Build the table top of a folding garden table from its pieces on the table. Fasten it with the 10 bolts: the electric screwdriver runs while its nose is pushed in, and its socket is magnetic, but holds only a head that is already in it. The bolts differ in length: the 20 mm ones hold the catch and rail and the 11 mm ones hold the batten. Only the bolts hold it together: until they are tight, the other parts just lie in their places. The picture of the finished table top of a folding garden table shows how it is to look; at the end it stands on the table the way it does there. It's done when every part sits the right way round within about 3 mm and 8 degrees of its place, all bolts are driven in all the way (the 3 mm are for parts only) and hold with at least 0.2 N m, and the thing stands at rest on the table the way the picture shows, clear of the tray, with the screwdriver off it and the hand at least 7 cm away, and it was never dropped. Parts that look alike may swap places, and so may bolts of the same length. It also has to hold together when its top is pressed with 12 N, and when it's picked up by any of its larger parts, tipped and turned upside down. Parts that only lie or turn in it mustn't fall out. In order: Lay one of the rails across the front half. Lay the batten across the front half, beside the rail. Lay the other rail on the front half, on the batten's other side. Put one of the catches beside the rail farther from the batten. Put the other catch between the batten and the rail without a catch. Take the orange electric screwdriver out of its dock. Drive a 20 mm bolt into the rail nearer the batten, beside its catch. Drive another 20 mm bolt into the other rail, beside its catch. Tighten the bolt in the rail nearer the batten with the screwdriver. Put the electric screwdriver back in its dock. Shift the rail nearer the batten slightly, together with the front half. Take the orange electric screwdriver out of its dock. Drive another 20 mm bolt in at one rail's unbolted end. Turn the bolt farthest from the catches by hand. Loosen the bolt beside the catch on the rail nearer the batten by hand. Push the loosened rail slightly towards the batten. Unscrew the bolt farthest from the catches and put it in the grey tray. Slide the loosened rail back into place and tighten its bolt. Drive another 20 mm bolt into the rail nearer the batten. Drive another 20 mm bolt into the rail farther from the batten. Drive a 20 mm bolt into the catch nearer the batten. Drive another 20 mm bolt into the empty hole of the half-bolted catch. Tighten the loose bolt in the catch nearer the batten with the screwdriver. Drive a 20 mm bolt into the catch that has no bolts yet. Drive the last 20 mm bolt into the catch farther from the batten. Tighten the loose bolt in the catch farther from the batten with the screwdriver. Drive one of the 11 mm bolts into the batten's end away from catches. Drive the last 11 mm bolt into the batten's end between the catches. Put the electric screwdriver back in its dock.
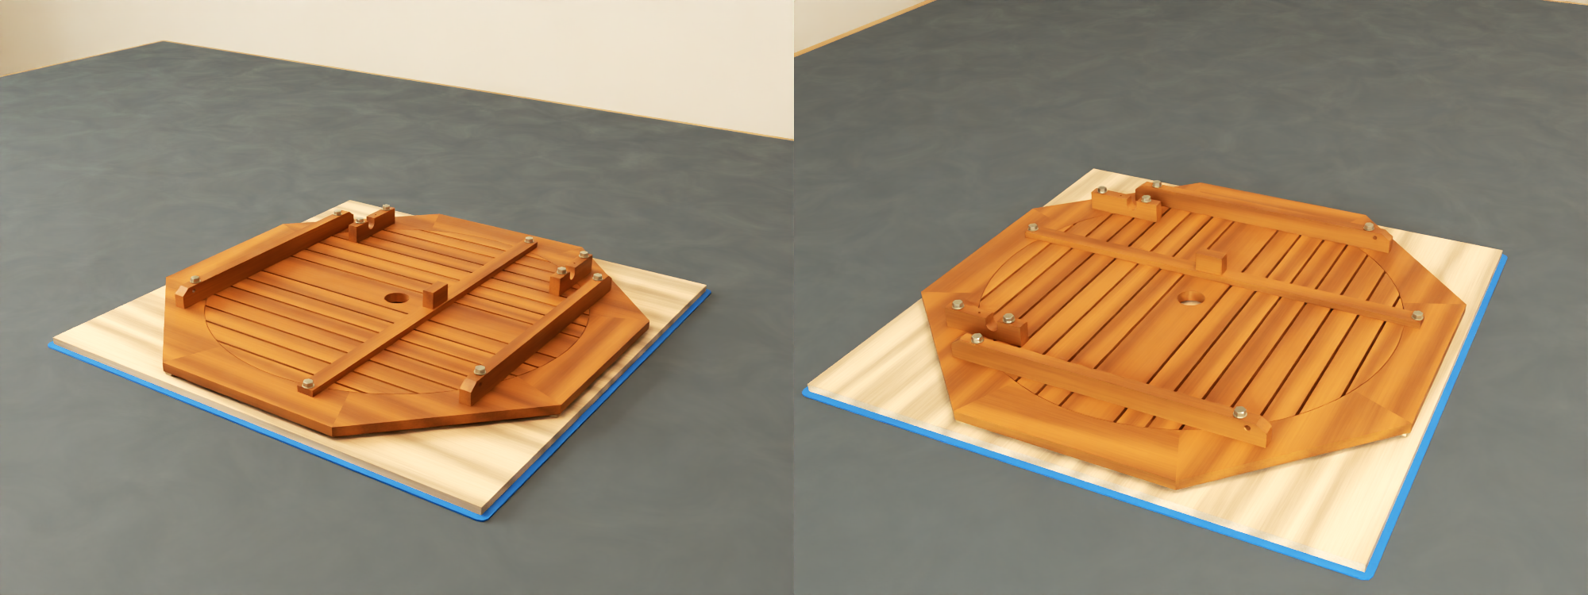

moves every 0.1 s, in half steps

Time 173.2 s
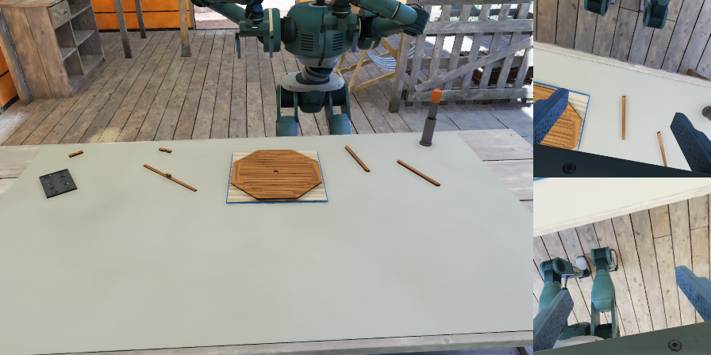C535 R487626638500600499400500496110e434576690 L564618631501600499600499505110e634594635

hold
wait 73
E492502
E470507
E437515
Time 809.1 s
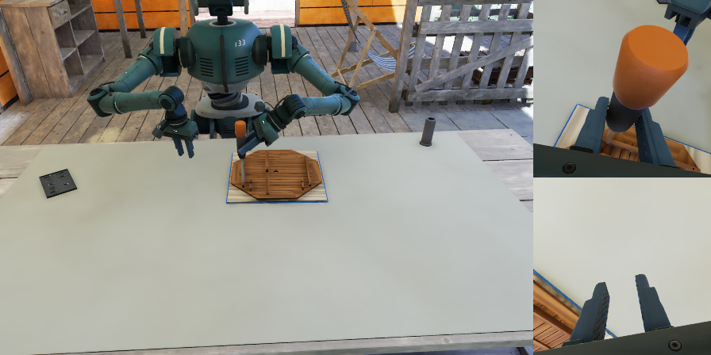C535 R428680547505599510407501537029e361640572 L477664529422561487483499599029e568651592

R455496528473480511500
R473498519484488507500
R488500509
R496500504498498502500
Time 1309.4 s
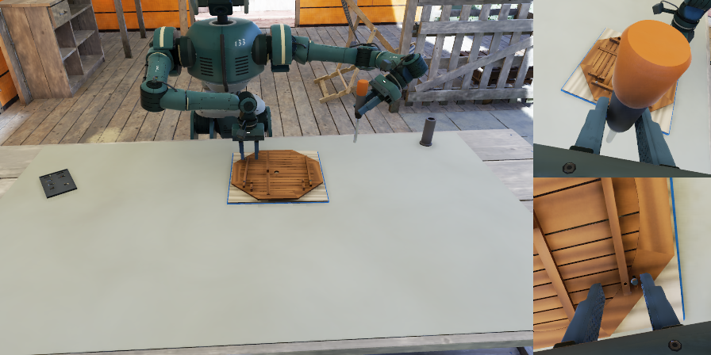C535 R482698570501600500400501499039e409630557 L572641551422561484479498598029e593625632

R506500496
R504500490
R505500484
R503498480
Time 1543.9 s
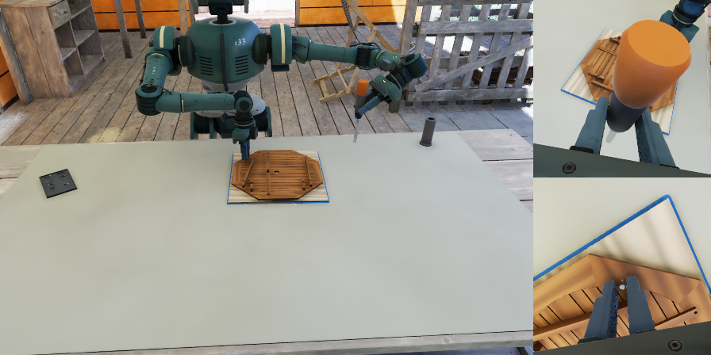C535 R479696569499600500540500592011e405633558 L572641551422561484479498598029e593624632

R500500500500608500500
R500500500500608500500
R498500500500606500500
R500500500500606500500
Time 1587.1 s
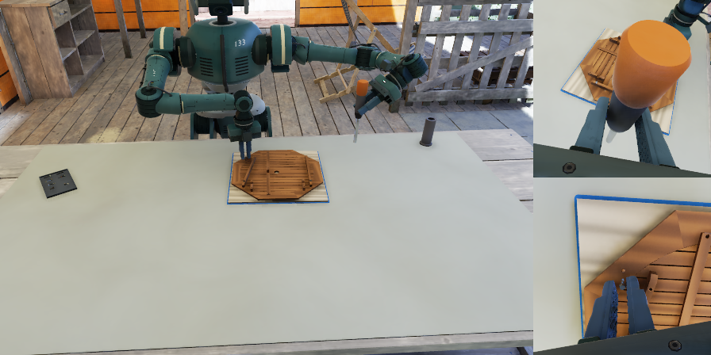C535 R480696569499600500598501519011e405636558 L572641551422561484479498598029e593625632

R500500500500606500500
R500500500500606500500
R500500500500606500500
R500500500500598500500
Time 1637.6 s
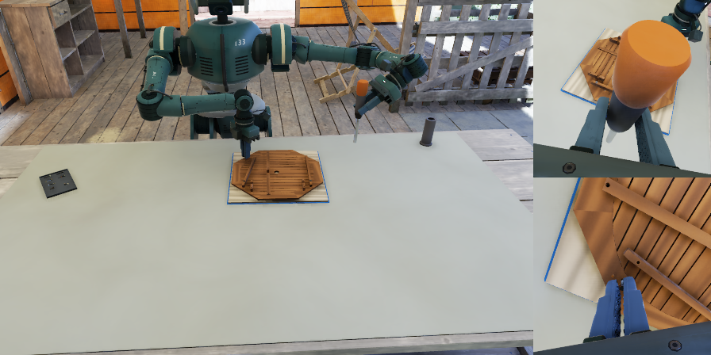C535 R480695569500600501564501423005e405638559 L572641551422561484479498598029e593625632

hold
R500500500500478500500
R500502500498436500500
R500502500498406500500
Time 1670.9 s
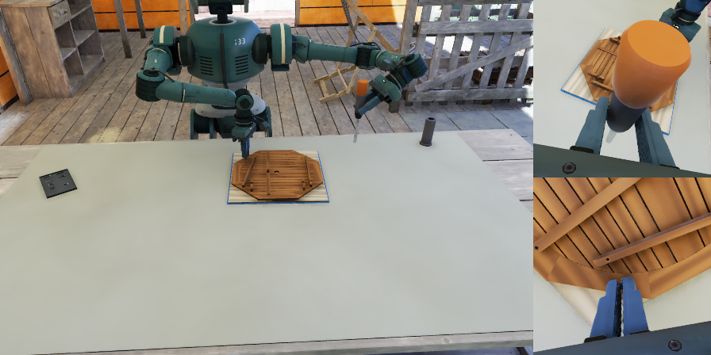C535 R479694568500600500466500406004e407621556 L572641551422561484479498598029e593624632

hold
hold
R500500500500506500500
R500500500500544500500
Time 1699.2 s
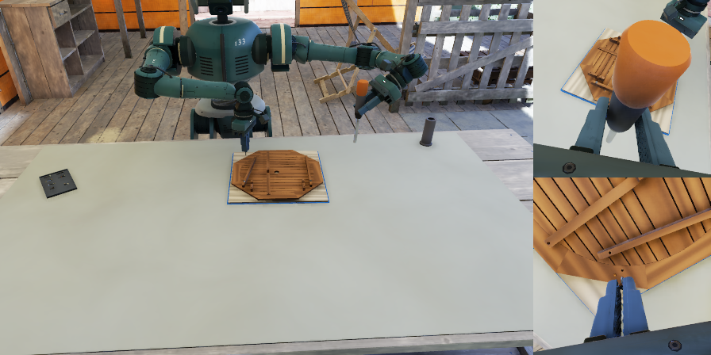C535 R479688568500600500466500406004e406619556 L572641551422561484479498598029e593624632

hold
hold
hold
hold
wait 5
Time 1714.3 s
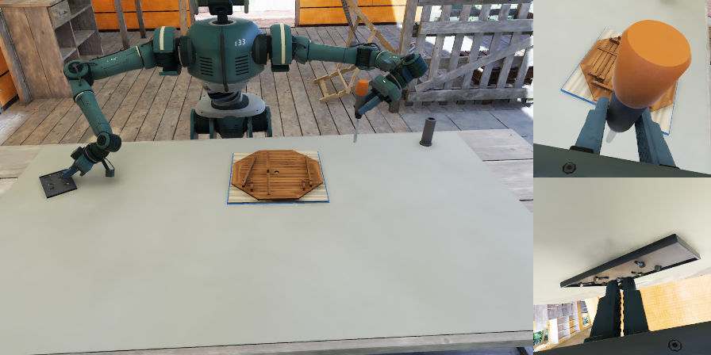C535 R323697543418557495506500400005e333627601 L572641551422561484479498598029e593625632

R500508500
R500508502
R500508502
R500508500
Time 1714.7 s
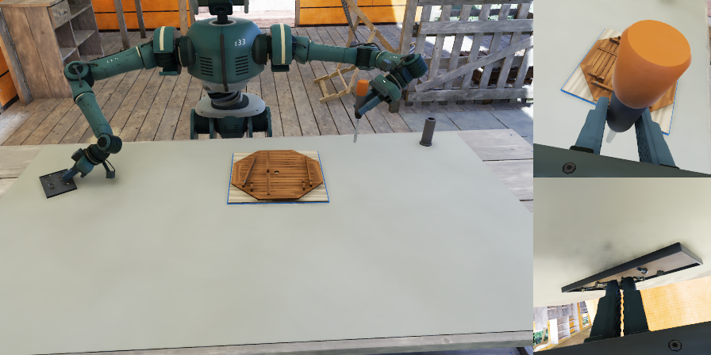C535 R323699543418557495506500400005e333628600 L572641551422561484479498598029e593625632

R500508500
R500500500
hold
hold
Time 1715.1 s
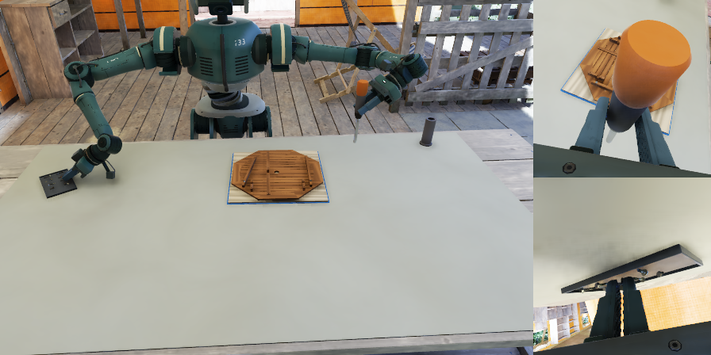C535 R323699543418557495506500400005e333628600 L572641551422561484479498598029e593625632

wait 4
R500500500500500500514
R500500500500500500505
hold
hold
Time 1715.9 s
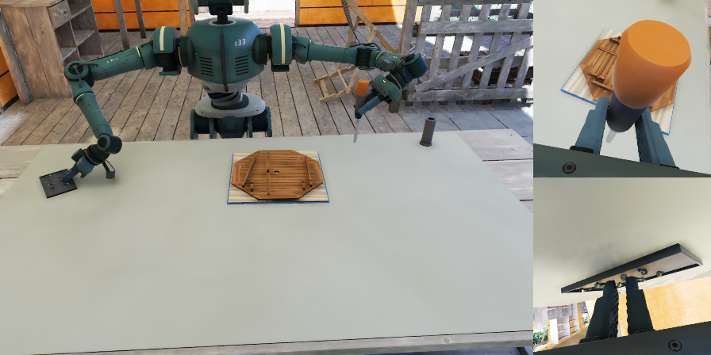C535 R323699543418557495506500400010e333628600 L572641551422561484479498598029e593625632

hold
R500496500
R500492500
R500484502
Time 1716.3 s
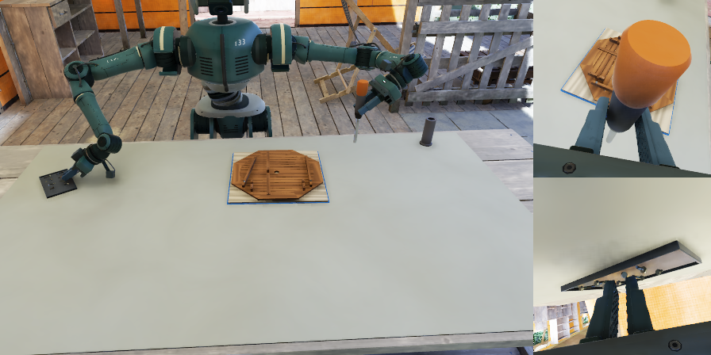C535 R323698543418557495506500400010e333628600 L572641551422561484479498598029e593625632

R500476502500500500530
R504470500
R510466498
R512462501
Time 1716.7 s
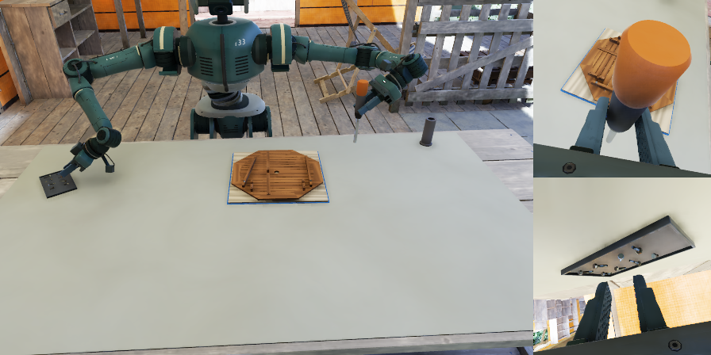C535 R324692543418558495507500400029e332626602 L572641551422561484479498598029e593625632

R514464503
R512472501
R508484500
R504492500
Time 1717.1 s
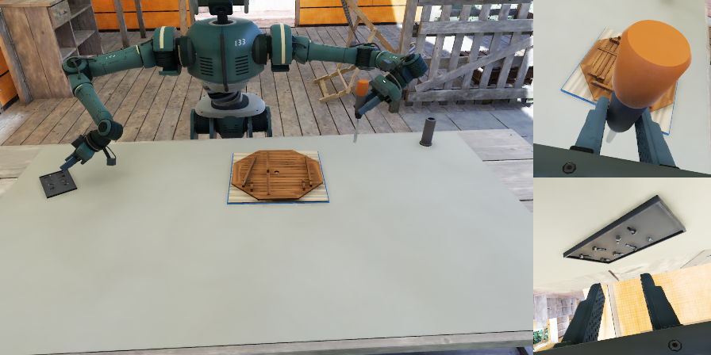C535 R327686543418557495506500400040e331624603 L572641551422561484479498598029e593625632

hold
hold
hold
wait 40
R500500500500500500484
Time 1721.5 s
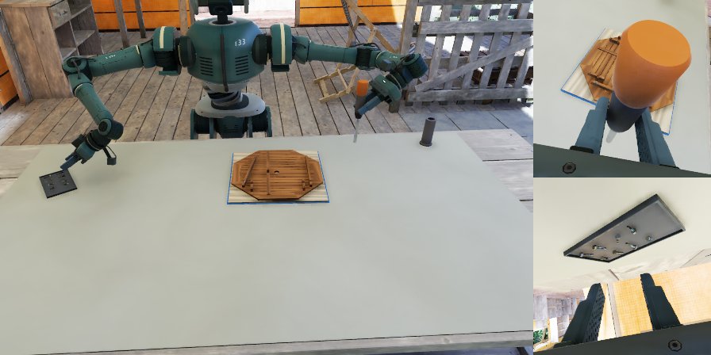C535 R327686543418557495506500400040e331624603 L572641551422561484479498598029e593625632

R508500502504496500500
R520500503510490498500
R538498502520478495500
R556498503532468494500
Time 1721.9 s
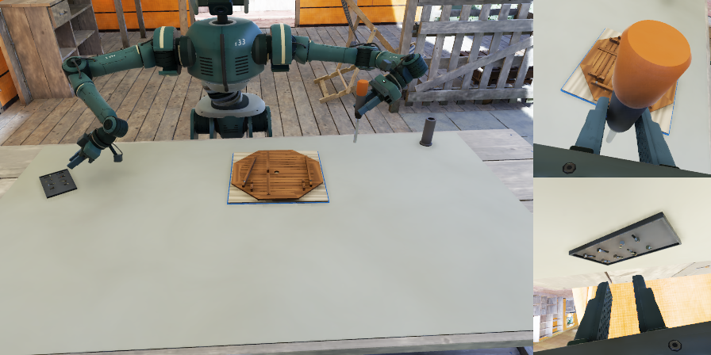C535 R333685543421560492518511402024e331624602 L572641551422561484479498598029e593625632

R570498503538462494500
R578500504540458492500
R580500504540454492500e513492475
R578500506540452494500 Le500500500
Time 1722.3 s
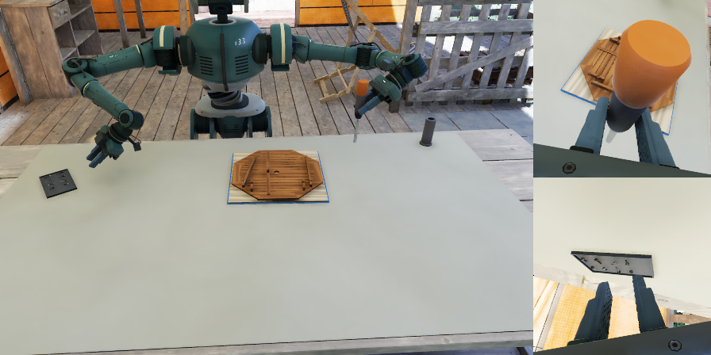C535 R350685545428567486550537421024e334624598 L572641551422561484479498598029e593624632

R578500508540452494500
R578498510540452496500e518492469
R578494508538452496500
R578496508536452496500
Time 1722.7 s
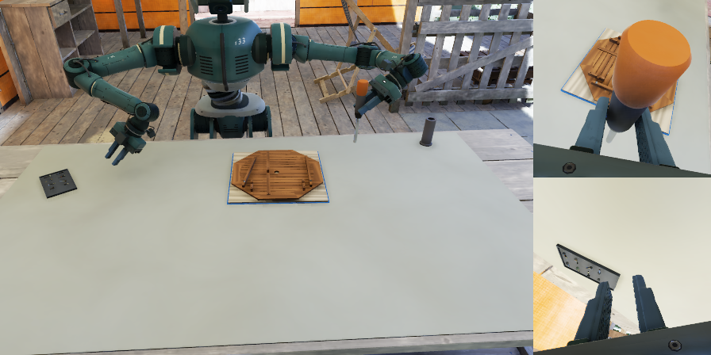C535 R367685547436574482574553458024e338622591 L572641551422561484479498598029e593624632

R578498506536450496500
R578498506534448496500
R578500506534448498500
R576500508532448498500e534490462
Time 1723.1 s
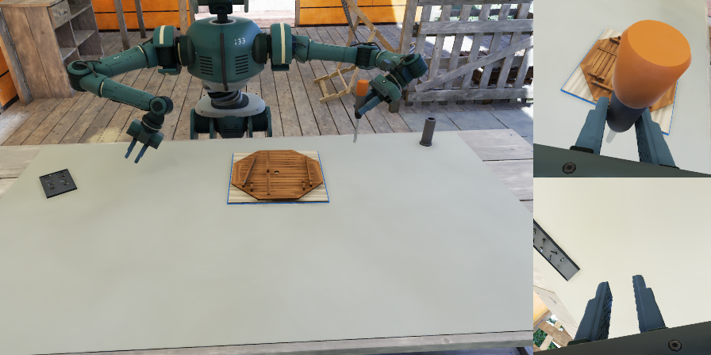C535 R385684548445581479582557504024e344622583 L572641551422561484479498598029e593624632

R576498508532446498500 Le500504498
R576496508532446498500
R576496508530446497500
R576494508528444497500
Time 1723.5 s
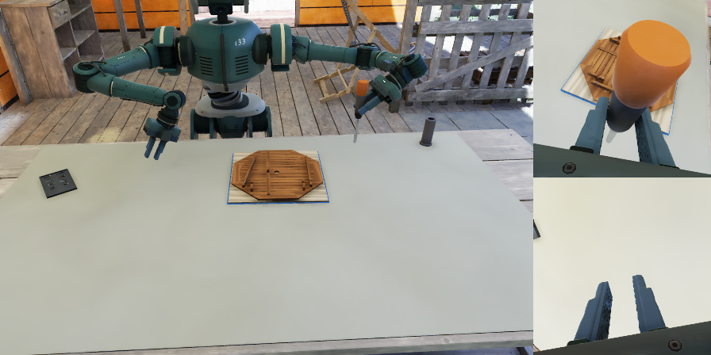C535 R401683550455587478571549550024e351620575 L572641551422561484479498598029e593625632

R578496508528444499500e544486464
R578496506526444499500
R578496506526444499500
R576496508524442499500
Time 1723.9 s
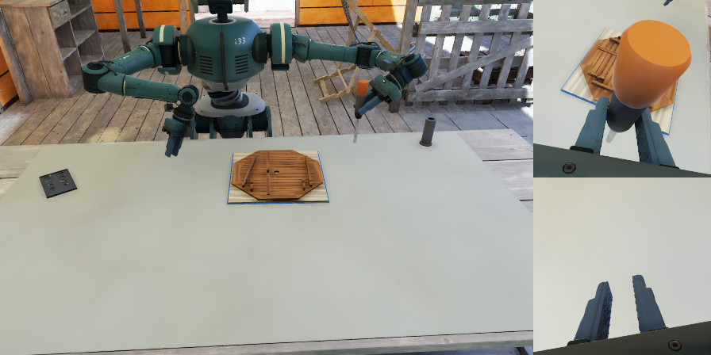C535 R418682552465591479542536583024e362618567 L572641551422561484479498598029e593624632

R576494508522442497500
R576494508522442497500
R576496508522442499500
R576496508520442499500
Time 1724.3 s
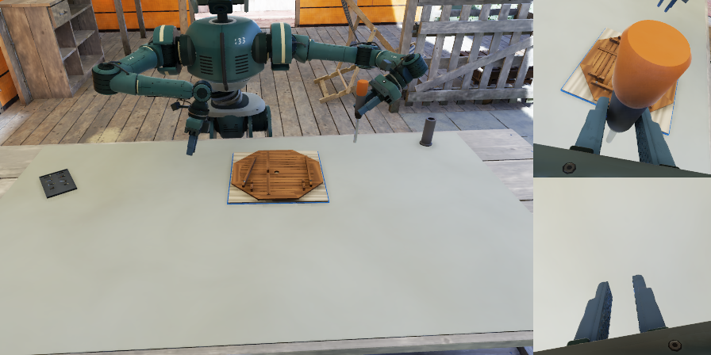C535 R434681554475595481501520598024e373617562 L572641551422561484479498598029e593624632

R576496510518442497500
R576496510518442497500
R576498510518442497500
R576500512516440497500
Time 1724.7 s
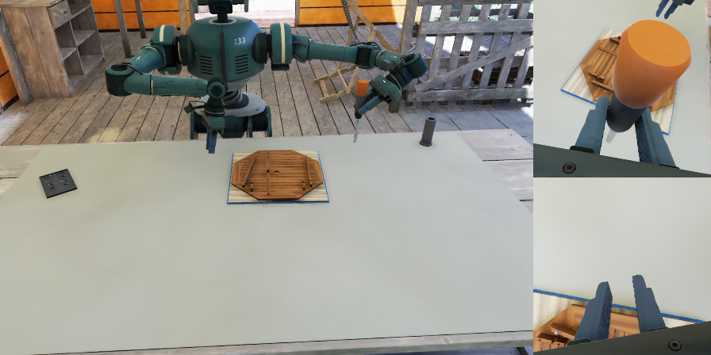C535 R451680555484598485459507591024e384617558 L572641551422561484479498598029e593624632

R574502512516440495500
R574502510514440495500
R574502510514440495500
R574504512512440495500
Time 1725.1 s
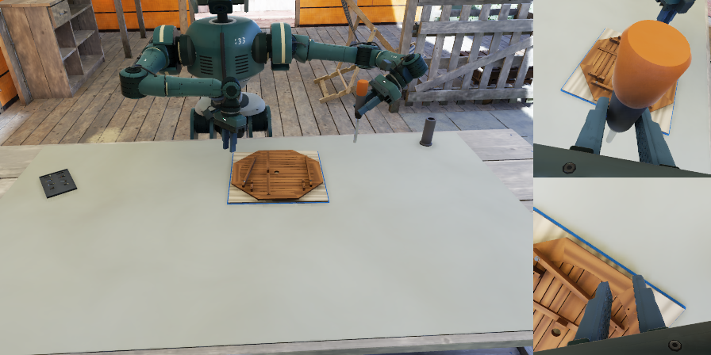C535 R467681557493599491423500564024e395619556 L572641551422561484479498598029e593624632

R572508511512442495500
R568512509512444495500
R558518507510450494500
R548524506506456494500
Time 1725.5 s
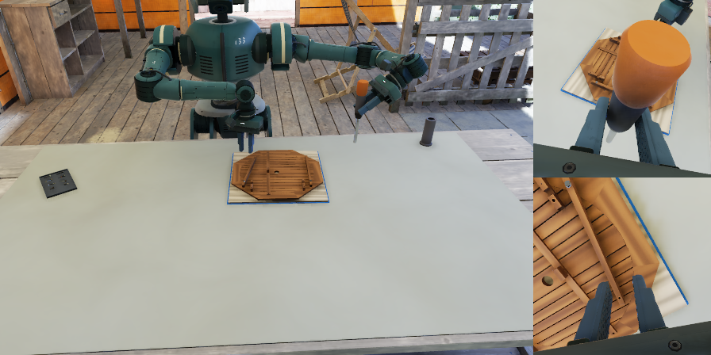C535 R481684559499600498404499529024e407622556 L572641551422561484479498598029e593624632

R530530503504470496500
R516532503502484496500
R506526502502492498500
R500516502
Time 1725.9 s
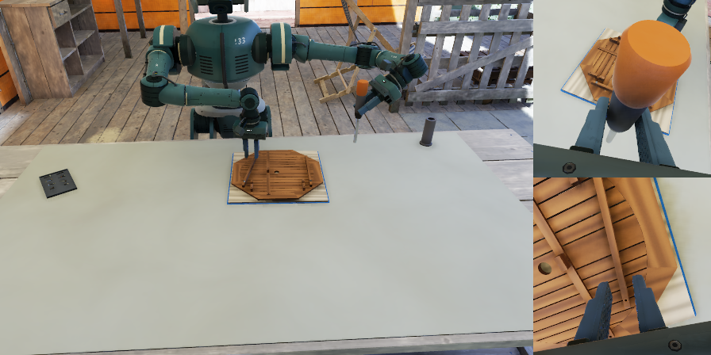C535 R484690560500600500401500517024e410626557 L572641551422561484479498598029e593624632

R500508500
hold
hold
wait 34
R500502500
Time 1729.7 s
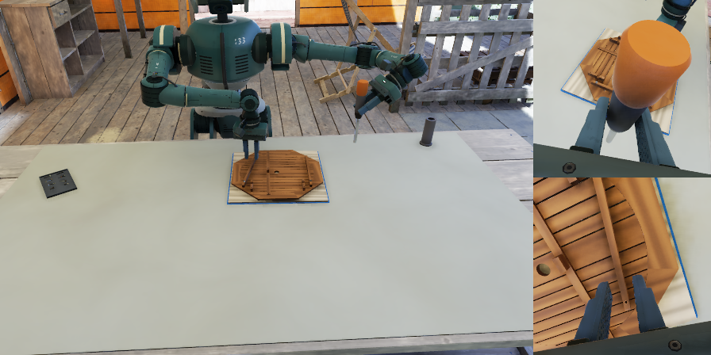C535 R484691560500600500401500517024e410626557 L572641551422561484479498598029e593624632

R500504500
R500510500498502500500
R500518500
R500522500500502500500
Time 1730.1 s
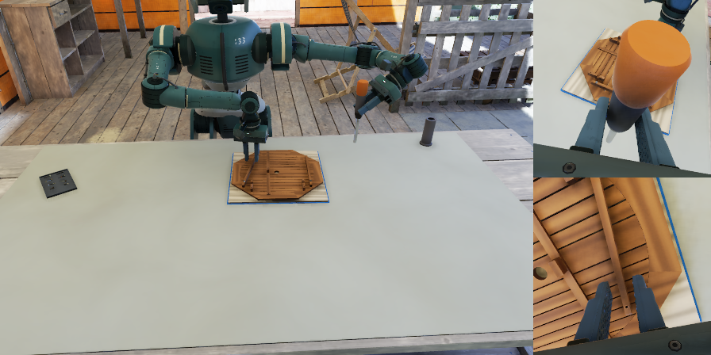C535 R484694560500600499402500518024e410627557 L572641551422561484479498598029e593624632

R502522498500504500500
R502518500
R500516500
R500512500
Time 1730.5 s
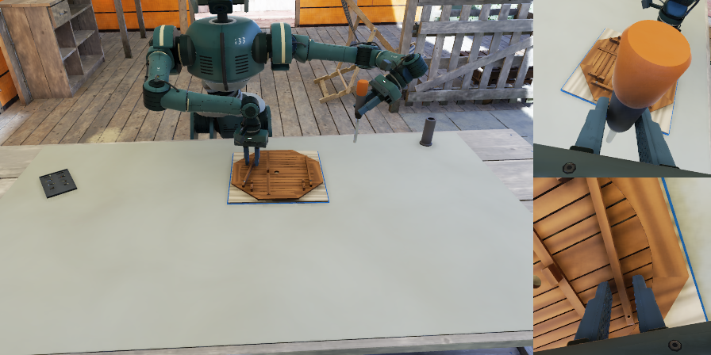C535 R484698559500600499402500520024e411629558 L572641551422561484479498598029e593624632

R500508500
hold
R498500500500500500476
hold
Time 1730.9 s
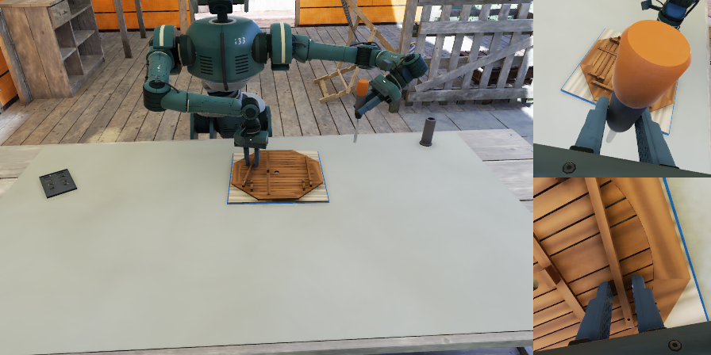C535 R484699559500600499402500519018e411630558 L572641551422561484479498598029e593624632

hold
hold
hold
hold
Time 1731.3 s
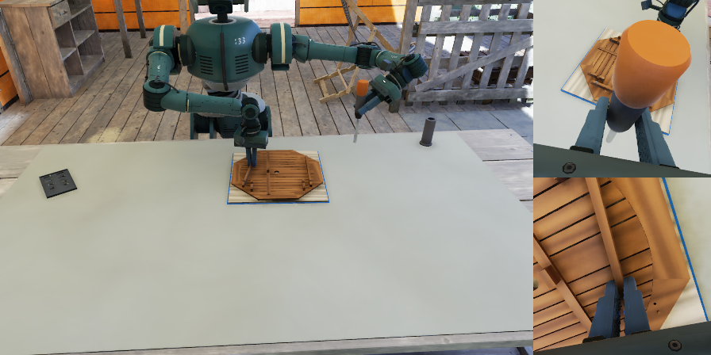C535 R484699559500600499402500519006e411630558 L572641551422561484479498598029e593624632

hold
hold
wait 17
R500498500
R500496500
